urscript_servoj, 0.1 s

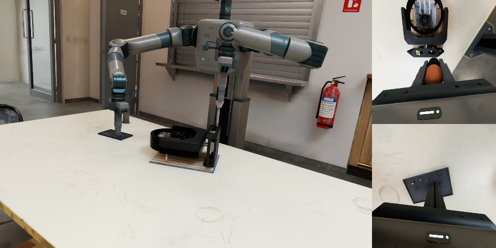R joints 74 32 -104 84 -102 66 -110, 637 -200 16, 0 1 -100, 24 97 1, 2. L joints 78 56 -72 118 -93 100 4, 529 303 274, 0 -1 -100, -84 -55 1, 35. Torso joints 770. Base. Camera 1597 917 475, -78 -57 -26, -60 79 8
servoj([1.2987, 0.5543, -1.8151, 1.4594, -1.7746, 1.1606, -1.9230]) # right
rq_move(252) # right
servoj([1.3554, 0.9770, -1.2578, 2.0563, -1.6186, 1.7396, 0.0661]) # left
rq_move(185) # left
set_torso([0.770])
set_base([0.000, 0.000, 0.0000])

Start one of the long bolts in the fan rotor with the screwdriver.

rq_move(255) # right
servoj([1.3505, 0.9765, -1.2606, 2.0605, -1.6255, 1.7352, 0.0692]) # left
rq_move(204) # left
set_base([0.000, 0.000, -0.0003])
